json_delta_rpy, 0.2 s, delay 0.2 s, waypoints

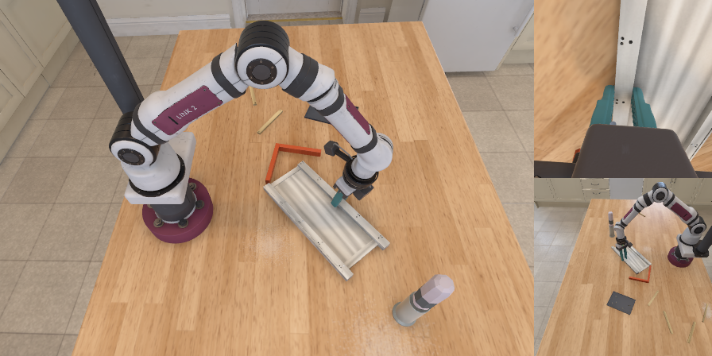R 409 30 779, -13 17 -98, -78 -62 0, 19. Camera 282 -392 1489, -7 57 -82, 100 3 -6

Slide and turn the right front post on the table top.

{"arm": {"position": {"x": -1.0, "y": 0.5, "z": 0.5}, "rotation": {"roll": -0.1, "pitch": 0.2, "yaw": 0.6}, "grip": 0.00}}
